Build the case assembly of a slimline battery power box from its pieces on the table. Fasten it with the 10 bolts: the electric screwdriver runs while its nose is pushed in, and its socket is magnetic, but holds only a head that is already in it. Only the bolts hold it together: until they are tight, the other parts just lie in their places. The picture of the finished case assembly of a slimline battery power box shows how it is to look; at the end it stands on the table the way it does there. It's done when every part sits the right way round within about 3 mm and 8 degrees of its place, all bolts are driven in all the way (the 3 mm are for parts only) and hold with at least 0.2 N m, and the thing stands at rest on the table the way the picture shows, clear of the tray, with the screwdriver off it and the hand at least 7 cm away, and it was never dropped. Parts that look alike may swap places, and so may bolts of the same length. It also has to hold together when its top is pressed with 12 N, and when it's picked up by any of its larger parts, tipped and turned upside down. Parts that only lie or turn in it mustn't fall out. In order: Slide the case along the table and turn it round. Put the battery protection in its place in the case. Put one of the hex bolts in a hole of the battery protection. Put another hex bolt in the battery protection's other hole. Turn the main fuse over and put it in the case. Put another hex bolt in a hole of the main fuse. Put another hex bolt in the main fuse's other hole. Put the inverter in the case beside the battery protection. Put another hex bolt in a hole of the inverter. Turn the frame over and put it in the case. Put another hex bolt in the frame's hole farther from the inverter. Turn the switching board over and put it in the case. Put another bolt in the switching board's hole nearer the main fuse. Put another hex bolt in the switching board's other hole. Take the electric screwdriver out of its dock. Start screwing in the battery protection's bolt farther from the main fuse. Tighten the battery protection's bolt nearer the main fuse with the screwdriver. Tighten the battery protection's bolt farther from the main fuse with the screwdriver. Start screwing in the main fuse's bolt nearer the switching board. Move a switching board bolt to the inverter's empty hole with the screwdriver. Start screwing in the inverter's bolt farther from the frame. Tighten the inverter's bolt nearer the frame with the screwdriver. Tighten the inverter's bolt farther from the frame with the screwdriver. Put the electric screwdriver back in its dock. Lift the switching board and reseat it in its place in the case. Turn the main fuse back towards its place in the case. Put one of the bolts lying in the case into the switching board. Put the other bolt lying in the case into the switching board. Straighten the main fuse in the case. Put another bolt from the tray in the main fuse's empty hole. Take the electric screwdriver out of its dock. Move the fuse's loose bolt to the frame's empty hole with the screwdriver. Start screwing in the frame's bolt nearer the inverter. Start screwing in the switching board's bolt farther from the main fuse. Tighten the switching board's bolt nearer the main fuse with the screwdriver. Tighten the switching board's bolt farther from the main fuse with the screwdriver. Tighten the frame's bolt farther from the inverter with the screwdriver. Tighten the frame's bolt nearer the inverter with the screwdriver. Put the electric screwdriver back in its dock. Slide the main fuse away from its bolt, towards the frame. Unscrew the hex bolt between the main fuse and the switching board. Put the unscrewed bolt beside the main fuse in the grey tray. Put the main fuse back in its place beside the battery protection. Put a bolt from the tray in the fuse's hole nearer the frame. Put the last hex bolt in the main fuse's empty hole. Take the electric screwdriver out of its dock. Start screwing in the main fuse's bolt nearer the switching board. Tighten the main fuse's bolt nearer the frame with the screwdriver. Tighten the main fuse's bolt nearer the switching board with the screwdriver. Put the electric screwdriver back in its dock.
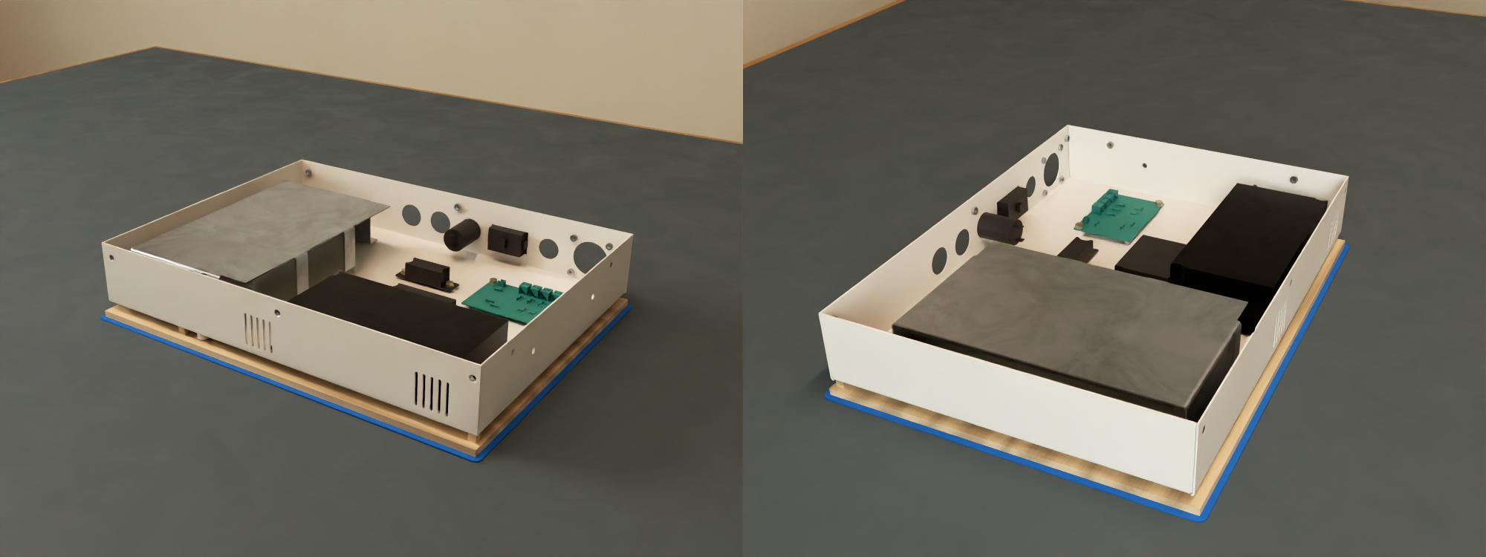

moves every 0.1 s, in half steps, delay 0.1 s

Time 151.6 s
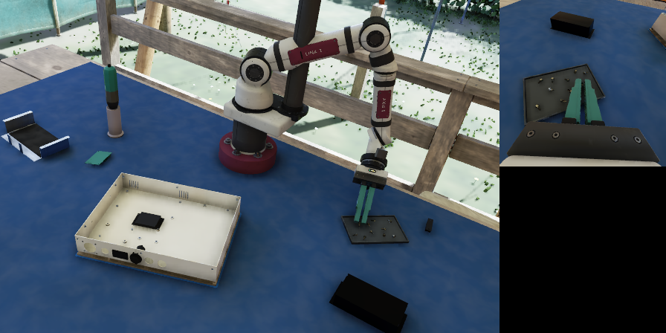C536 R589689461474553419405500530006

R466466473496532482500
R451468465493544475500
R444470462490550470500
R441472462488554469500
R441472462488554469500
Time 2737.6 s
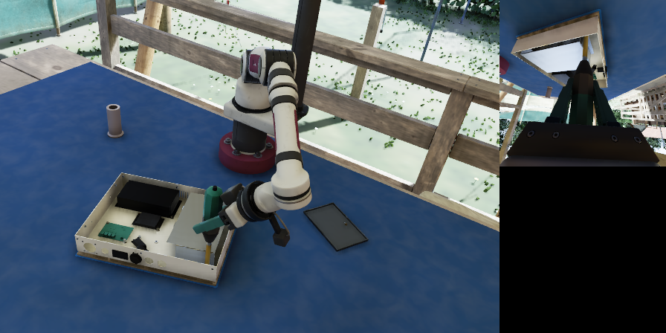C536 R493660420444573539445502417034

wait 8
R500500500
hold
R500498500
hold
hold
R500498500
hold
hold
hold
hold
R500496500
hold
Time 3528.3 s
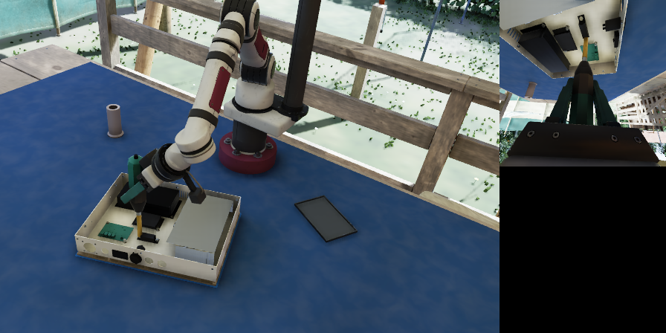C536 R453661439445578532449499414034

hold
R500496500
hold
hold
hold
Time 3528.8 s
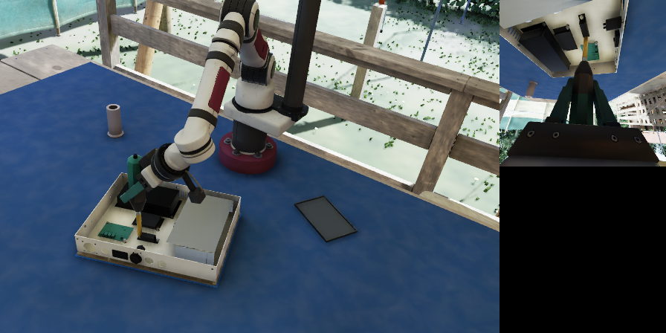C536 R453660439446577532449500414034

hold
hold
hold
R500494500
R500484500
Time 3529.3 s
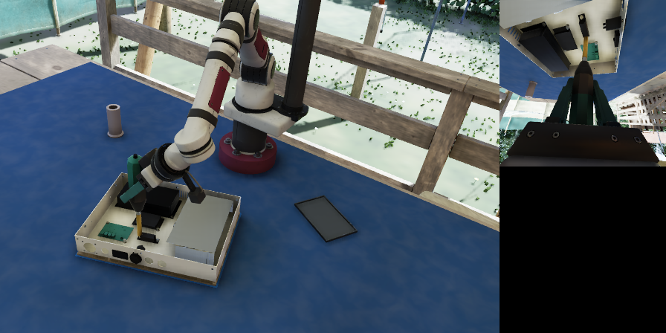C536 R453660439445577532449500414034

R500474500
R498472499
R498478499
hold
R500496500
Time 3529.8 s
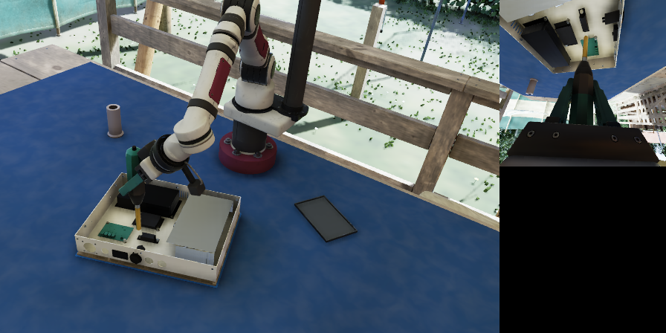C536 R453655439446577532449500414034

hold
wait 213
R504492498
R511478498500502500500
R525474496
R546484491
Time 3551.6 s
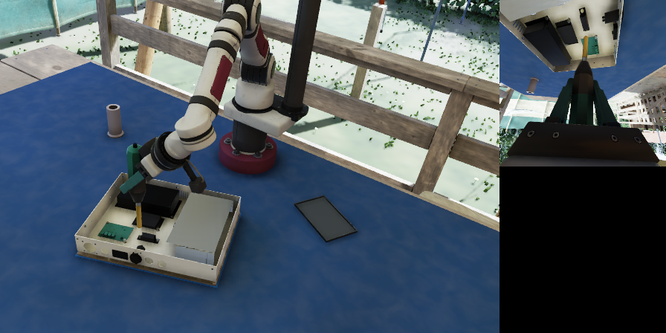C536 R454653439446577533449500414034

R549500491
R535516493
R518520496500502500500
R507514497
hold
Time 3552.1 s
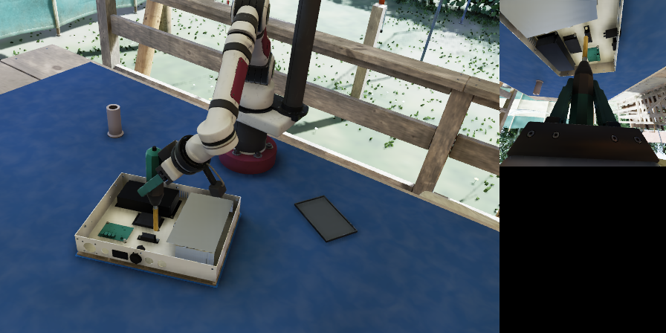C536 R463654437445577533448500415034

hold
hold
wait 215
R503500500500500503500
R510502500500500510500
R517502500499500514500
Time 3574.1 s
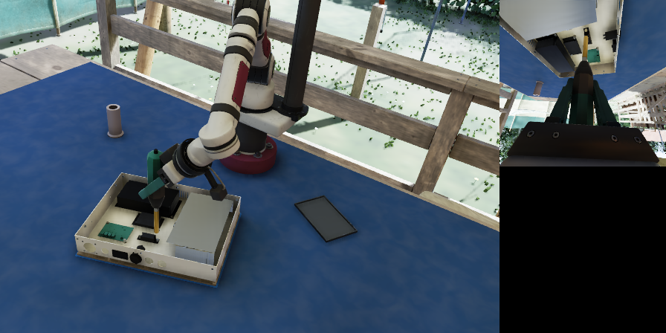C536 R464655437444576533448499415034

R520504500501500516500
R521504498504500515500
R518504499503500517500
R518504499501500516500
R521504498501500516500
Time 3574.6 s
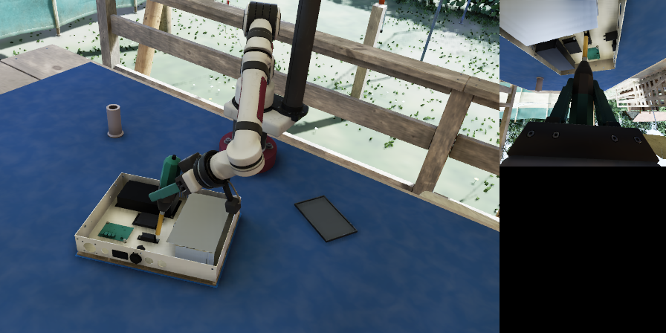C536 R469656436433566534449492414034

R521504498503500517500
R520502500503500517500
R520502497501500516500
R520504497501500516500
R514506498501500513500
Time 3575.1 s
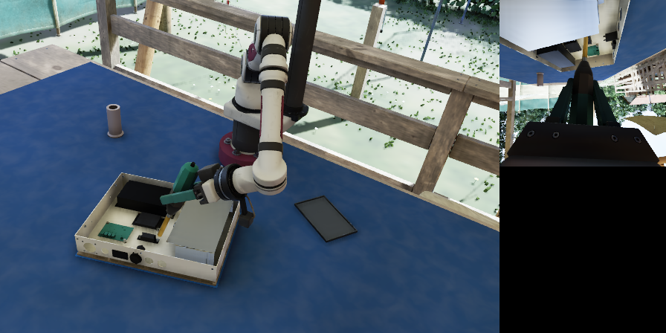C536 R474657436424555534451485414034

R504514501500500507500
R497516500
R497510500
R498502499
hold
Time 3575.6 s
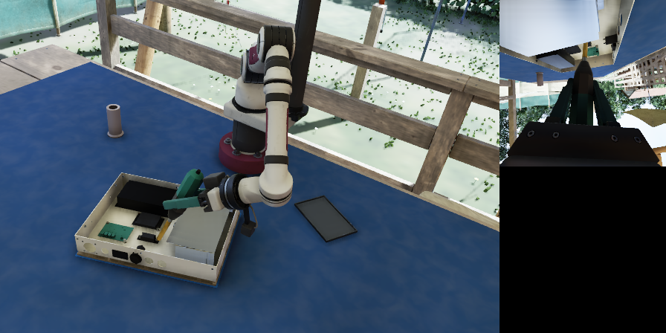C536 R475661436421551534451483414034

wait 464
R500500500
R500502503
R499502504
hold
R500498500
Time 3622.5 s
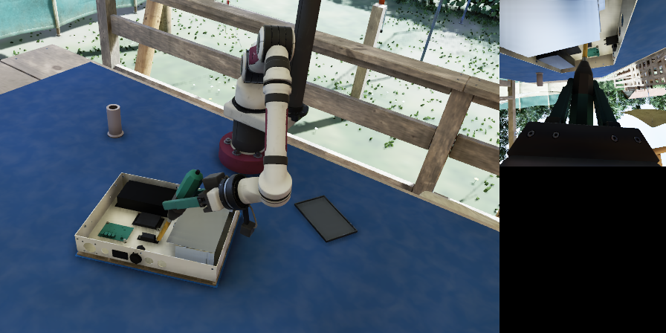C536 R475661436421551534452483414034

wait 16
R498498499
hold
hold
hold
hold
hold
hold
hold
hold
hold
hold
hold
R502500501
R502502501
R500502500
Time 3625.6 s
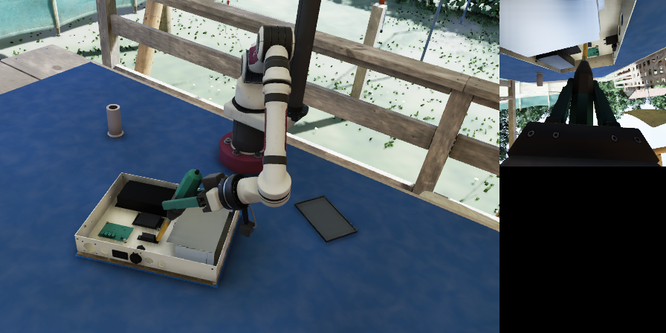C536 R475661436421551534452483414034

hold
hold
hold
hold
hold
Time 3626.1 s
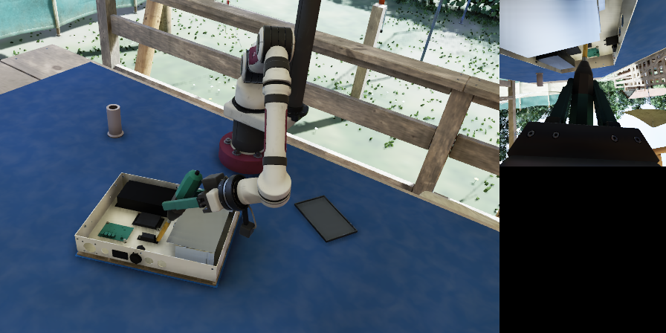C536 R475662436421551534452483414034

hold
hold
hold
hold
hold
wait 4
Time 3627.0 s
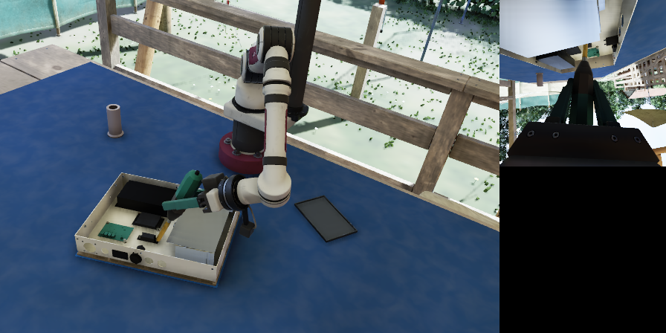C536 R475662436421551534452483414034

hold
hold
hold
hold
hold
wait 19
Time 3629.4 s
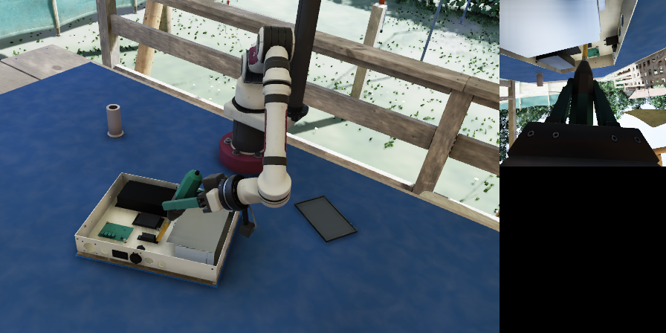C536 R475662436421551534452483414034

hold
hold
hold
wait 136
R497500500501500498500
R491498499500502493500
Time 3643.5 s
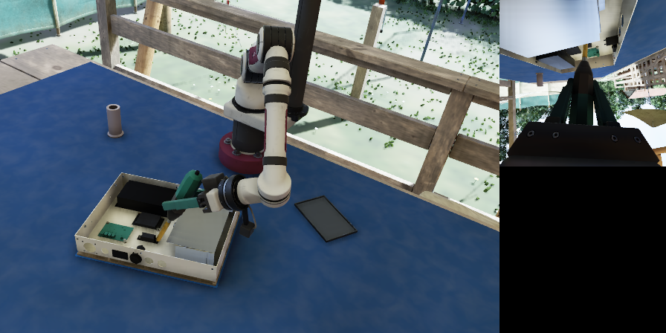C536 R475662436421551534452483414034

R486496499499502487500
R484496501501500486500
R484498501499500487500
R484498501498500486500
R484498501498500486500
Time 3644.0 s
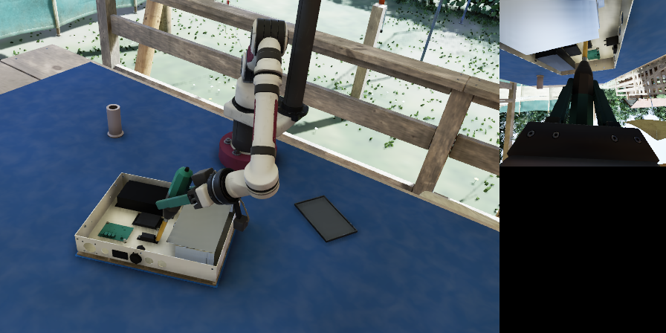C536 R471661436427559535449488415034

R486498502499500487500
R484498501499500487500
R483500503498500486500
R484500501498500486500
R484500501499500484500
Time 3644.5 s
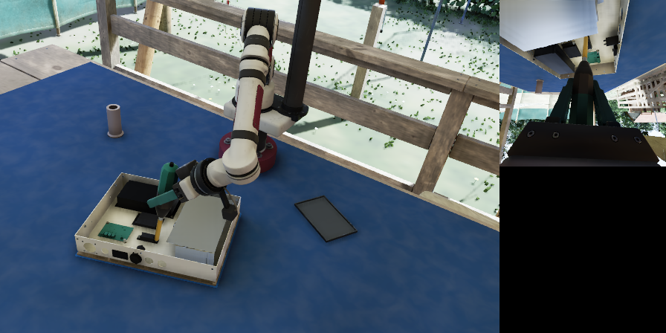C536 R467660437436568534448493415034

R484500501499500487500
R486502502499498487500
R490502500498498489500
hold
R498500499500500497500
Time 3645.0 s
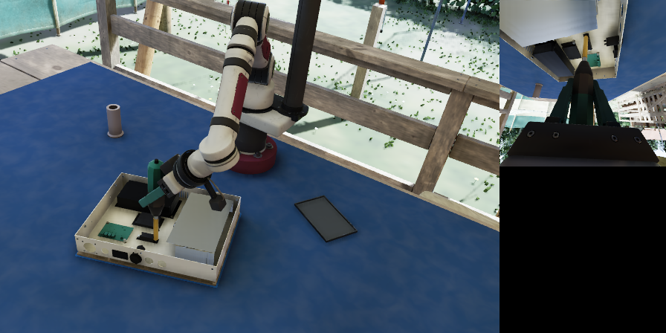C536 R463661437445576534448500415034

hold
hold
hold
hold
hold
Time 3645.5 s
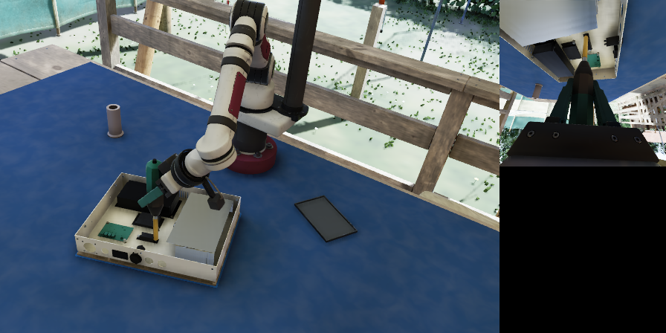C536 R463661437445577534448500415034

hold
hold
hold
hold
hold
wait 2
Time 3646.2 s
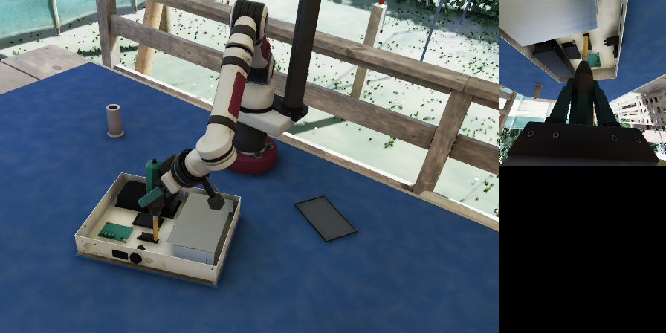C536 R463661437445577534448500415034

hold
hold
hold
hold
hold
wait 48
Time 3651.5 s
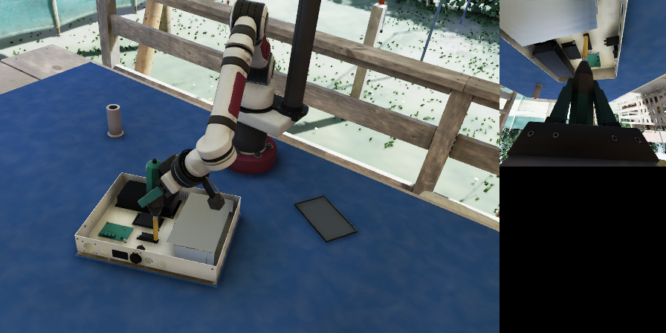C536 R463661437445577534448500415034

hold
hold
hold
hold
hold
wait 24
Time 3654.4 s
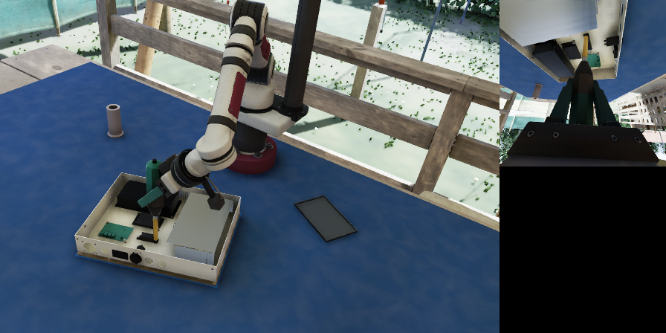C536 R463661437445577534448500415034

hold
hold
hold
hold
hold
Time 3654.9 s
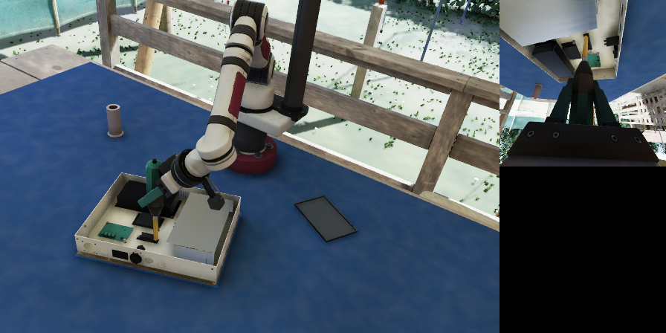C536 R463661437445577534448500415034

hold
hold
hold
hold
hold
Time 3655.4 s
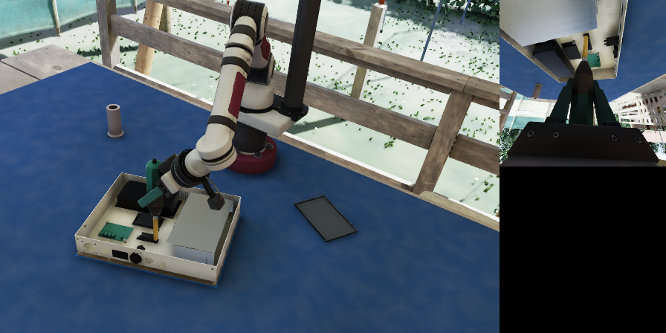C536 R463661437445577534448500415034

hold
hold
hold
hold
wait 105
R501500498
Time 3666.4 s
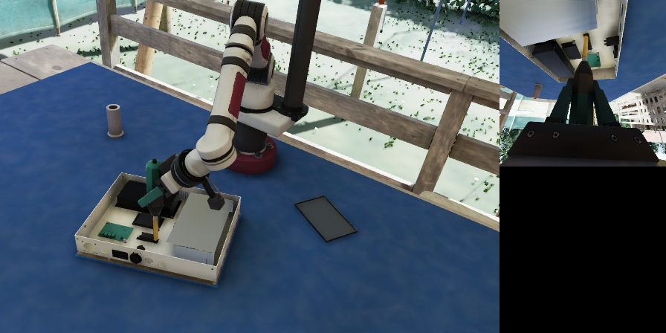C536 R463661437445577534448500415034

hold
R502500497
hold
hold
hold
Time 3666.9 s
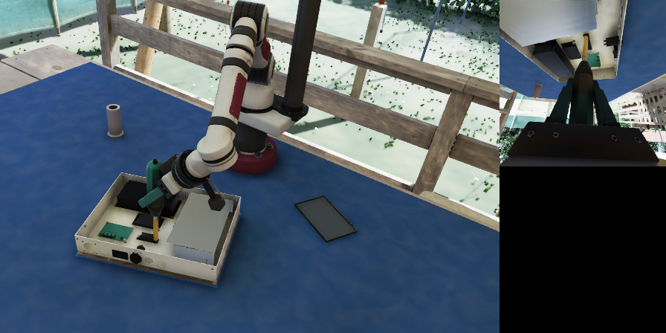C536 R463661437445576534448500415034

hold
hold
hold
hold
hold
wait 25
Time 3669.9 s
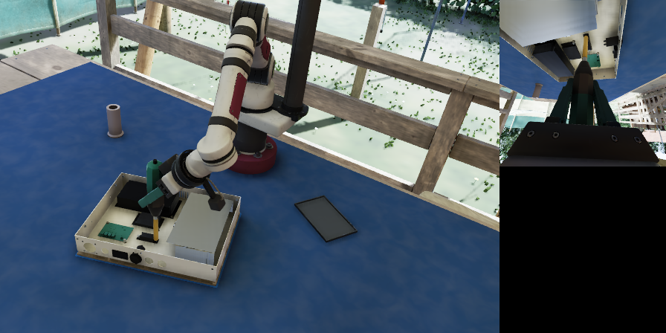C536 R463661437445576534448500415034

hold
hold
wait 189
R500502500
R500504500
R500506500
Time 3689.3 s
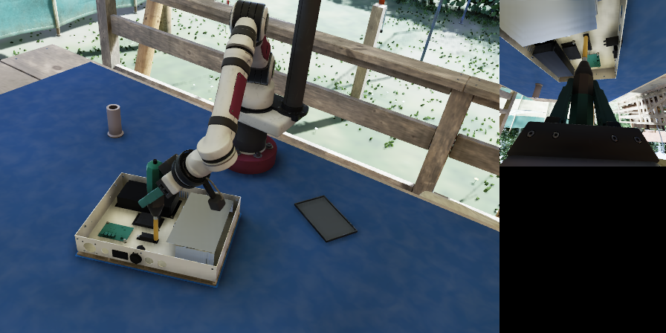C536 R463661437445576534448500415034

R500506500
R500506500
hold
R500504500
hold
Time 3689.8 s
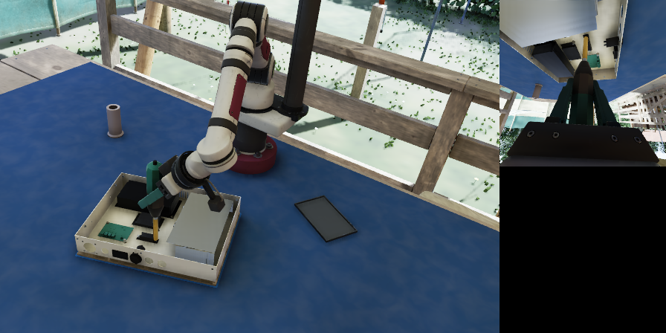C536 R463661437445576534448500415034

hold
hold
R500502500
R501498498
R501498498
hold
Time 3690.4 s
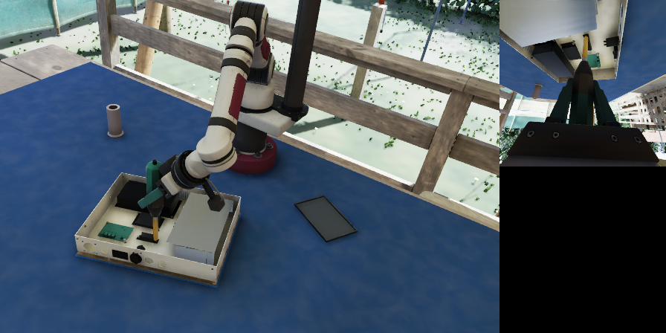C536 R463661437445576534448500415034

R500500500
hold
hold
hold
hold
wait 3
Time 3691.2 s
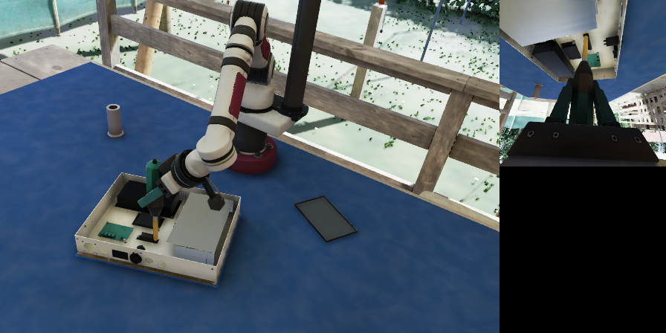C536 R463661437445577534448500415034

hold
hold
hold
hold
hold
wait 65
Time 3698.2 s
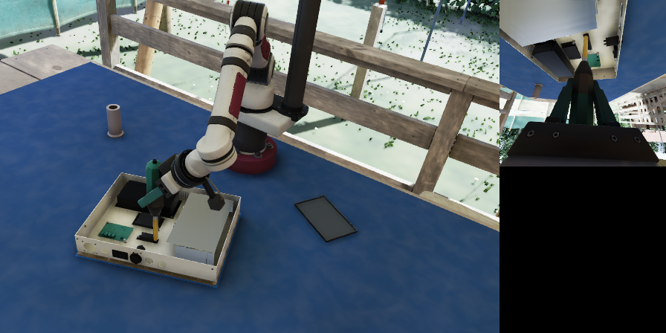C536 R463661437445577534448500415034

hold
hold
hold
hold
hold
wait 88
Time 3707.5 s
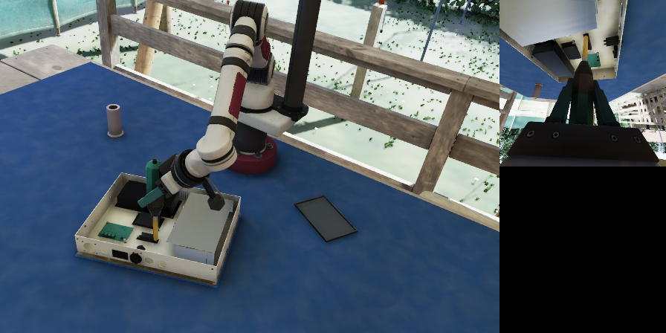C536 R463661437445577534448500415034

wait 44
R500500500
hold
hold
hold
hold
hold
hold
hold
hold
hold
hold
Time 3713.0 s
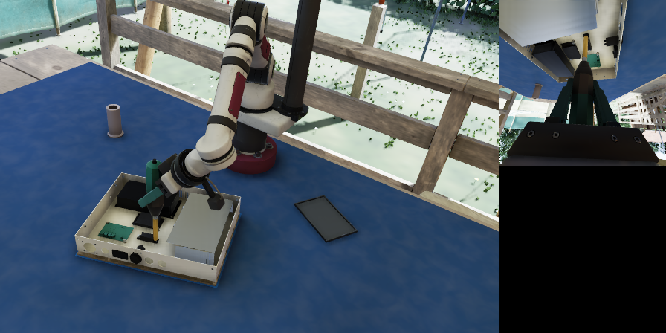C536 R463661437445577534448500415034

hold
hold
hold
hold
hold
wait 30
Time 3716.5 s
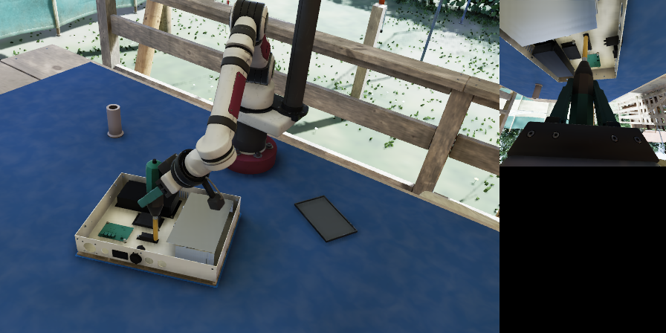C536 R463661437445577534448500415034

hold
R501502498
R501504498
R500506500
R500508500
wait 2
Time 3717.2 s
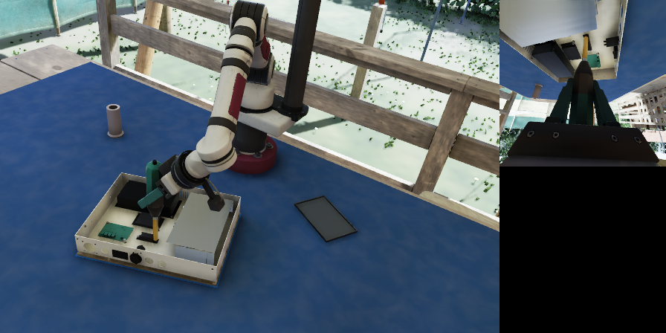C536 R463661437445577534448500415034

hold
hold
hold
hold
hold
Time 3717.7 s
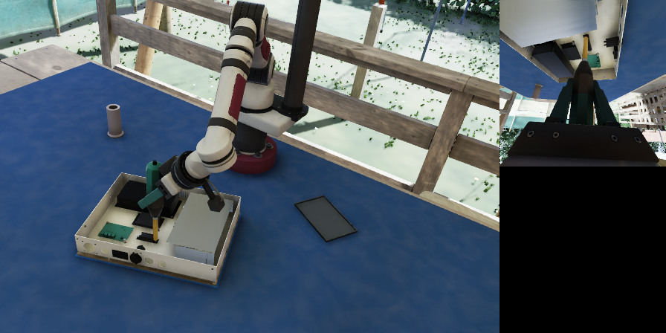C536 R463662437445576534448500415034

R503504500
hold
hold
hold
hold
hold
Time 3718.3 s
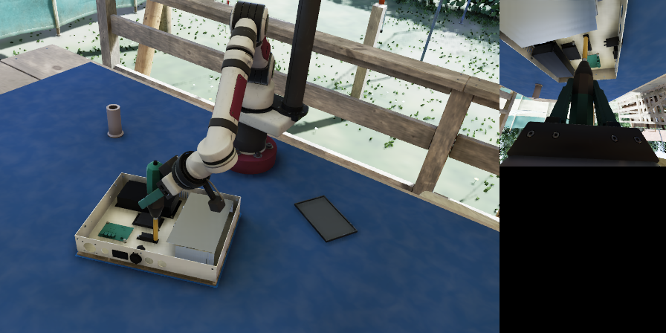C536 R463662437445576534448500415034

hold
hold
R503502500
R503498500
R503496500
